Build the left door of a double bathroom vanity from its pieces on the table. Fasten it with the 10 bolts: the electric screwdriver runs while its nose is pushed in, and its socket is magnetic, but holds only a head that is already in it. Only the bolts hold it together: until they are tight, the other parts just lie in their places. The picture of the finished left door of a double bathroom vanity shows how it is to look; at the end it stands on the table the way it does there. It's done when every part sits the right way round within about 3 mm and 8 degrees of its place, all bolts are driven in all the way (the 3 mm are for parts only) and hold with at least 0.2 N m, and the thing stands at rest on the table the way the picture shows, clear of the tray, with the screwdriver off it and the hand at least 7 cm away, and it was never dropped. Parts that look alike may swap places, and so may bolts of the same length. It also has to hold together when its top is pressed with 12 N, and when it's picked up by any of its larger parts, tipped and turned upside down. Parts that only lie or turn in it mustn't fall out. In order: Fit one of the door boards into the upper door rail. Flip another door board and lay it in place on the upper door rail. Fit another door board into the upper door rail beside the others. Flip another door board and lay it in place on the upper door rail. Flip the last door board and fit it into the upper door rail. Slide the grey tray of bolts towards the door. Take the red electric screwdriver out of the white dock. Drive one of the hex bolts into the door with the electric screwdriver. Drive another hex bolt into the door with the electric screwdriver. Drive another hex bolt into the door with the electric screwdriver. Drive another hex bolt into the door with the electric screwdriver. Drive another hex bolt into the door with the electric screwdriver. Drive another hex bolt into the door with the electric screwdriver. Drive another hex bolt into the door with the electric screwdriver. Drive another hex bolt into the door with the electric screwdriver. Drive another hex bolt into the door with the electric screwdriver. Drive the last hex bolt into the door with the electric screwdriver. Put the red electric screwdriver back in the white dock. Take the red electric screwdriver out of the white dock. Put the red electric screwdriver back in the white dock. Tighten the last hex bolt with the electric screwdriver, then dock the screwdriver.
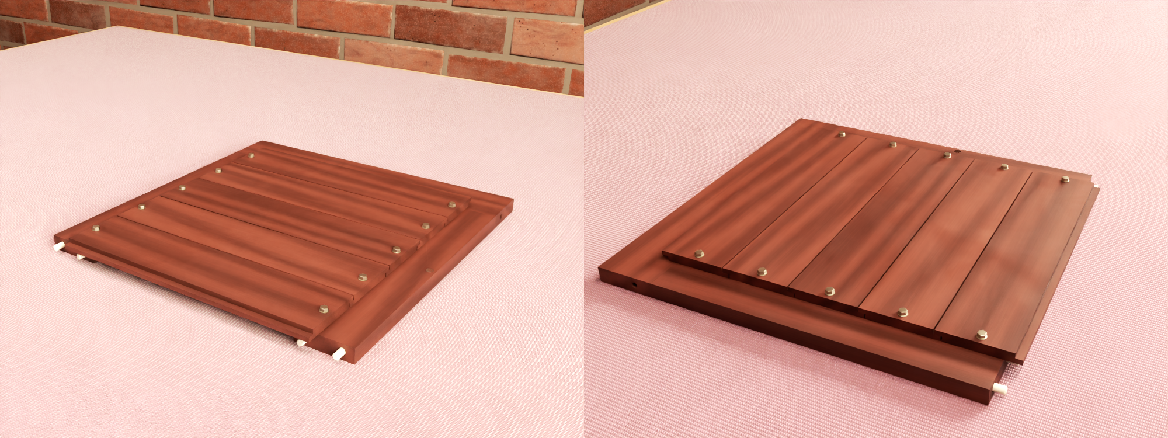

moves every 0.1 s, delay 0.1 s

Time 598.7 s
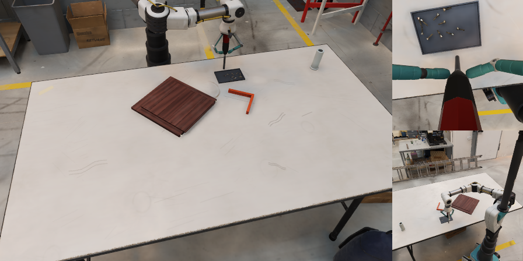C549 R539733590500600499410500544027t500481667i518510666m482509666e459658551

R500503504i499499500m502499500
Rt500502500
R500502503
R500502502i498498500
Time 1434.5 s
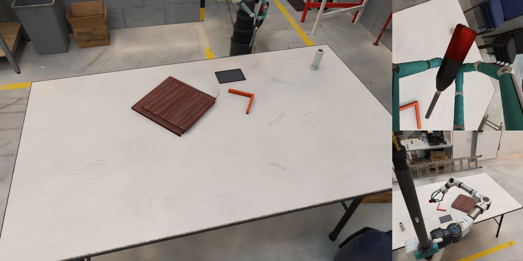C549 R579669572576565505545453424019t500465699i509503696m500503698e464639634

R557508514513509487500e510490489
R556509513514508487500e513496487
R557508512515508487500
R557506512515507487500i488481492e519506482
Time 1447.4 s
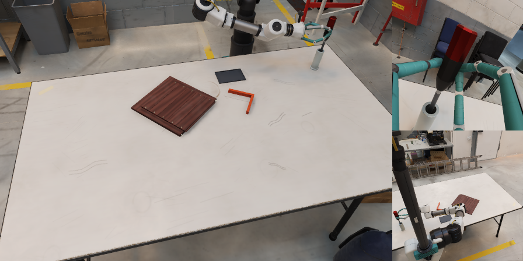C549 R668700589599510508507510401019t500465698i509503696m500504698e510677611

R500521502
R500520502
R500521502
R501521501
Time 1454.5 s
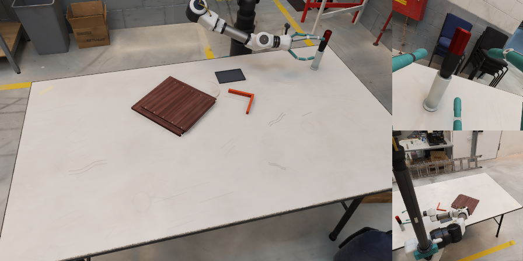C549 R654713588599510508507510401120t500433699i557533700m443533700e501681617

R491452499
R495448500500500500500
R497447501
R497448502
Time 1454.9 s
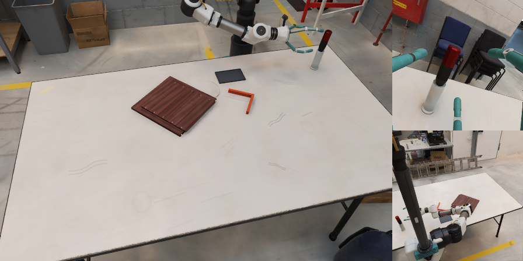C549 R649700587599510508507510401120t500433699i557533700m443533700e495672616

R498452501
R498460501
R499474501
hold
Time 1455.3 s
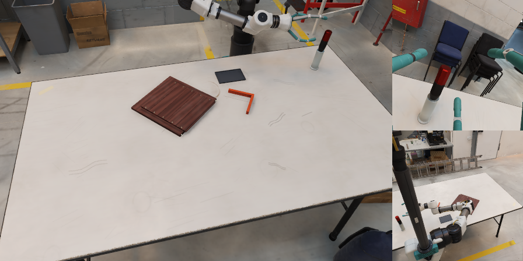C549 R648684587599510508507510401120t500433699i557533700m443533700e492662614

hold
R501498501
hold
hold
hold
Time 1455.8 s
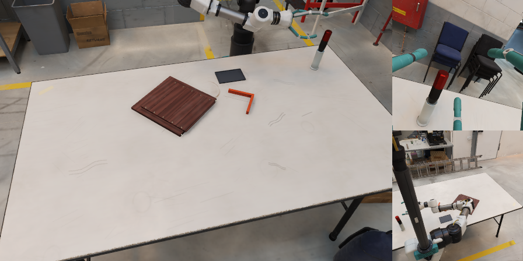C549 R648681587599510508507510401120t500433699i557533700m443533700e492660614

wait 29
Rt500496501i504502501m497502501
Rt500487501i512507501m489507501
Rt500478501i519511501m481511501
Rt500477499i520512499m480512499
Rt500485499m486508499
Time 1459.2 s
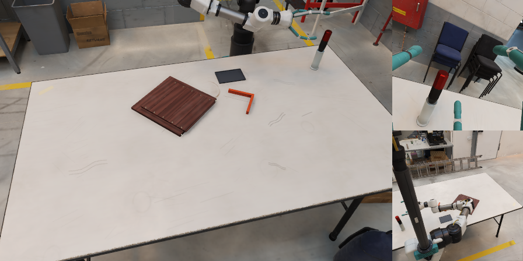C549 R648681587599510508507510401149t500418701i570541701m430540701e492660614

hold
hold
Ri501500500
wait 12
R501498502
Re498504500
hold
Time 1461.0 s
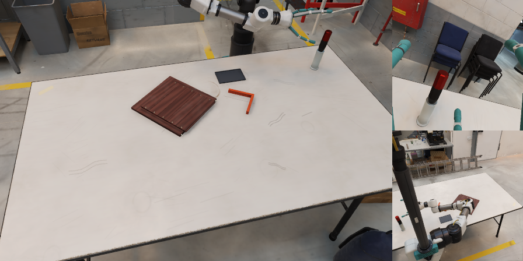C549 R648681587599510508507510401175t500403700i584548700m416549700e492660614

R500499501e497508498
R500499501
hold
hold
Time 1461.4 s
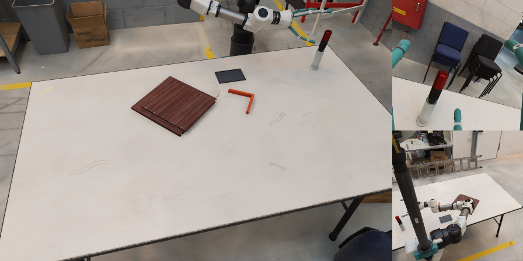C549 R648681587599510508507510401175t500403700i584548700m416548700e491662613

hold
hold
hold
hold
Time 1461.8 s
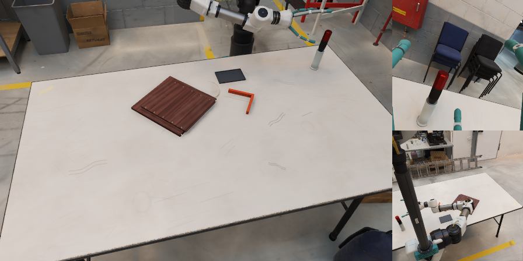C549 R648681587599510508507510401175t500403700i584548700m416548700e491662613

hold
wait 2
R497491502496500501500
R491482502491499504500t500502500i498499500m502499500e490469500
R478480504480497508500t500504501i495498501m505497501
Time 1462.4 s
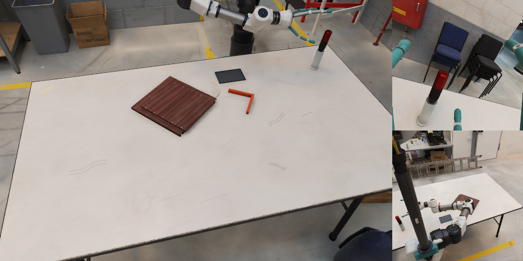C549 R648681587599510508507510401175t500403700i584548700m416548700e491662613

R465485506470494512500t500515504i480489506m520488506
R456492507463491515500t500528506i464479507m536479507
R451495507460489517500t500537505i453473504m547473504
R450496507460486518500t500531501i461477498m539477498
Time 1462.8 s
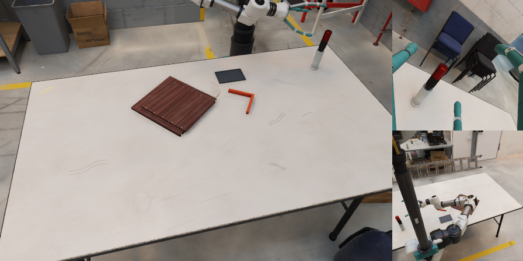C549 R638677588597523508512484402135t500421704i562536705m438536706e484645615

R450496508461484519500t500527496i469482492m531482492
R451497508462481519500t500470494i541524494m459524494
R452498509463479519500t500477496i530517497m470517497
R452498508464477519500t500488496i525514496m475515496
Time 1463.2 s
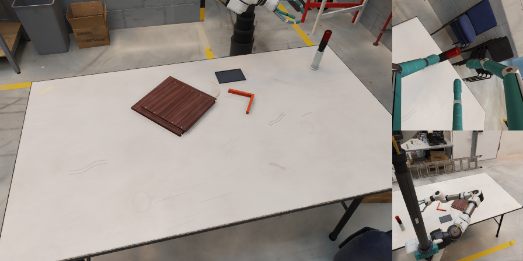C549 R622677590589545507533448421069t500448704i530518703m470517703e477626623

R452498509465475519500t500494498i512507497m488507497e484480522
R452499508466473520500e483495518
R451500507468472520500t500500499i502501500m498501500
R452499506470470520500t500501500i500500499m500500499e487505511
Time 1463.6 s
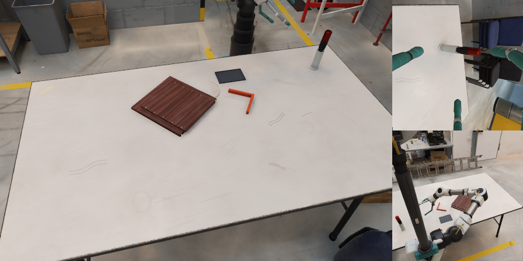C549 R605678593575565507561433457138t500424700i565537700m435537700e471617631

R452498507472468520500i499500500
R453498509474466520500t500500501i501500500m499500500
R453499509476465521500t500502500i498498500m502499500
R454499508478464521500t500504499i496498500m504498500
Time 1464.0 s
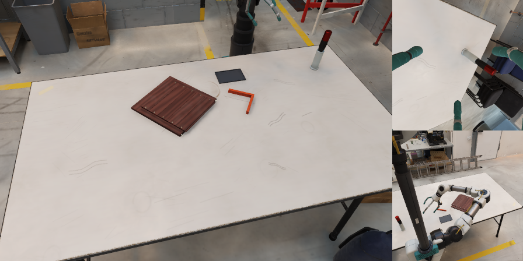C549 R588679596557582505582442503135t500426700i564537699m436537699e467618635

R454499508480463521500t500503499i495498500m505498500
R454499508482462520500t500505500i496498500m504498500
R453499509485461521500t500508501i490494501m510494501
R453499509487460521500t500522501i474484500m526484500
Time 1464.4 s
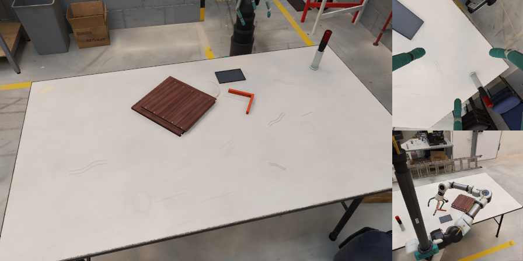C549 R572680598536593503582467548124t500431699i559534699m441534699e466616637

R454500509489460521500t500532498i461477496m539477496e498494505
R457500508492461521500t500498499i505503499m495503499
R460500508494464519500
R471500506497474515500i523514501
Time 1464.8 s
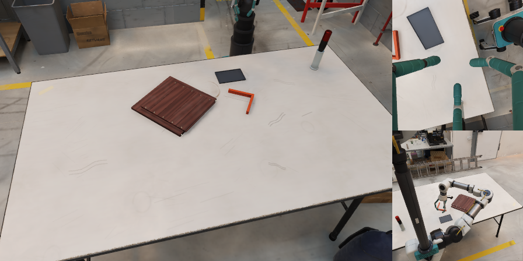C549 R555681601513599501557492582062t500456699i530517698m470517698e465614639

Rm493504500
hold
hold
hold
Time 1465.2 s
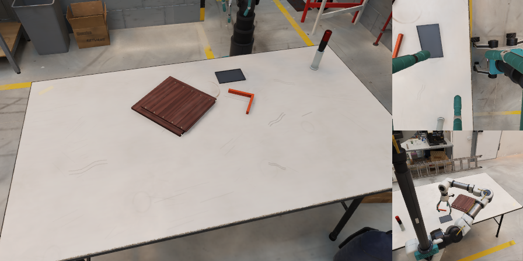C549 R546682602500600500538500593109t500439699i552531699m447531699e465613639

hold
hold
B501499500
B508496500
B519490501
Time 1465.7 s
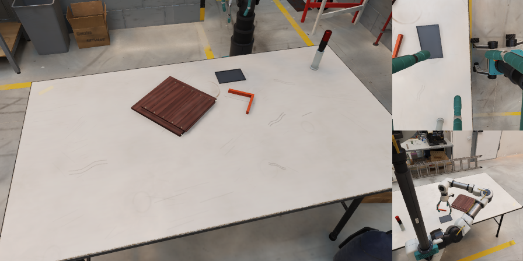C549 R546682602499600500538500593109t500439699i553531699m447531699e466613639

B531484501
B541478502
B550474502
B557471502
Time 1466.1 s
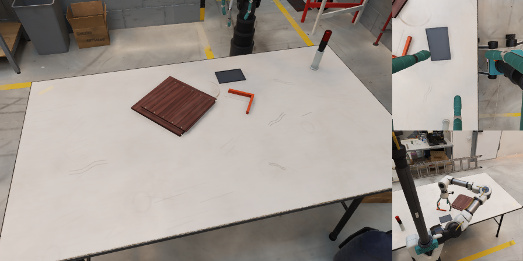C549 R545681590499600500537500593109t500439699i553531699m447531699e462614627

B559470502
B559471502
B556473503
B551475502
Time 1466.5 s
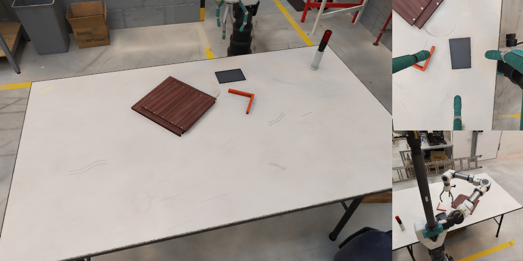C549 R537682563500600501537500593109t500439699i553531699m447531699e457613600

B542478502
B532483501
B520489501
B509495500
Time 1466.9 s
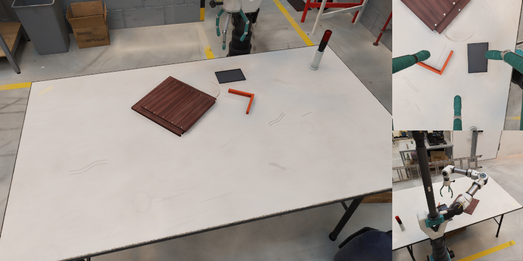C549 R536682544499600500536500593109t500439699i553531699m447531699e454613579

hold
hold
R504498502
hold
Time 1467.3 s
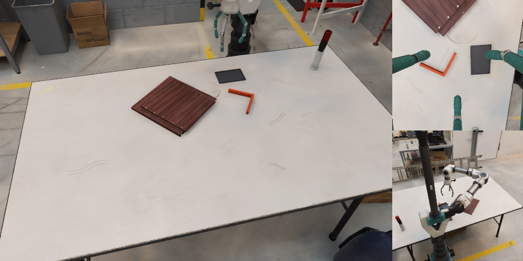C549 R534681542500600500536500593109t500439699i553531699m447531699e454612576

hold
hold
hold
hold
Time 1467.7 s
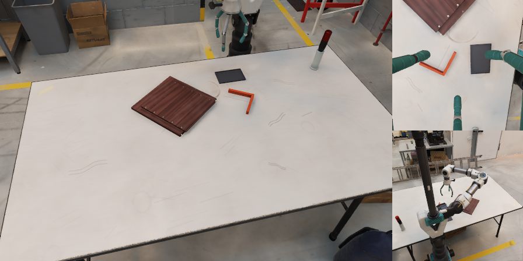C549 R535681542499600500536500593109t500439699i553531699m447531699e453613577

hold
hold
hold
hold
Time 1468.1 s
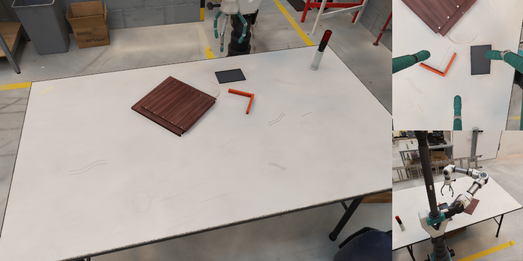C549 R534682541500600500536500593109t500439699i553531699m447531699e453613577

hold
hold
hold
hold
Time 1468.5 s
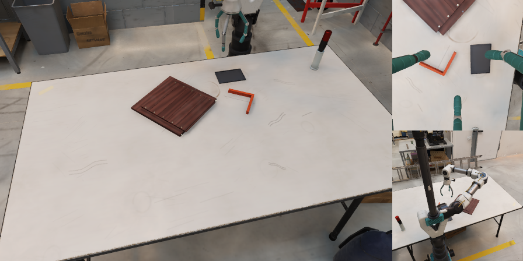C549 R535681542499600500536500593109t500439699i553531699m447531699e453613577

hold
hold
hold
hold
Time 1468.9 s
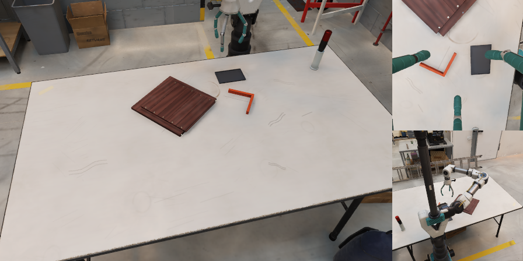C549 R534682541500600500536500593109t500439699i553531699m447531699e453613577

hold
hold
hold
hold
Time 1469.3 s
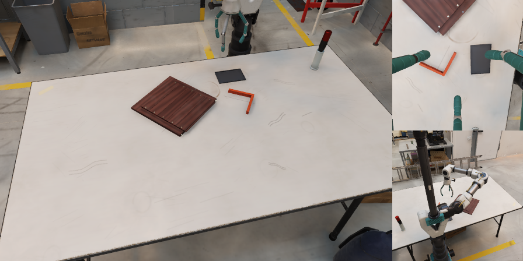C549 R535681542499600500536500593109t500439699i553531699m447531699e453613577

hold
hold
hold
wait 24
R509499504
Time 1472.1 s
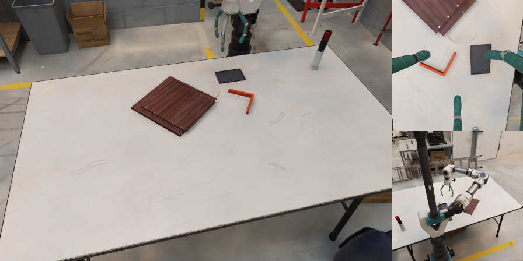C549 R535682542499600500536500593109t500439699i553531699m447531699e453613577

R521499509
R537499516
R551499521
R559499525e541475475
